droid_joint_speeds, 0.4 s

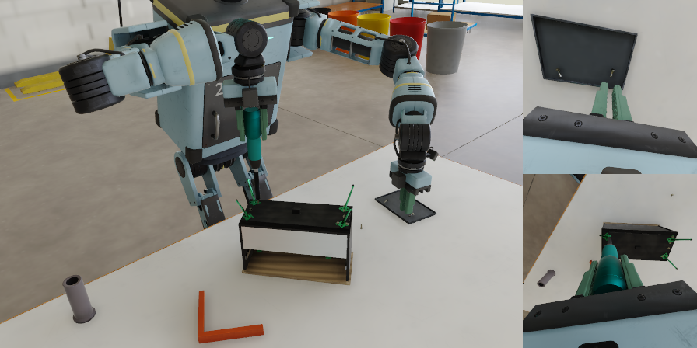R joints 116 45 -83 120 -80 99 -69, 397 -182 328, 2 -3 -100, 57 82 -1, 36. L joints 95 28 -106 74 -95 66 122, 544 196 38, -1 -1 -100, 96 -27 0, 10. Torso joints 470. Base. Camera 1143 -685 716, -72 50 -48, 60 80 -7

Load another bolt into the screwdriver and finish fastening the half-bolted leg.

[0.00, 0.03, 0.01, 0.02, 0.00, 0.01, -0.01, 1.00, 0.00, 0.00, 0.00, 0.00, 0.00, 0.00, 0.00, 0.91, 0.000, 0.000, 0.000, 0.000]
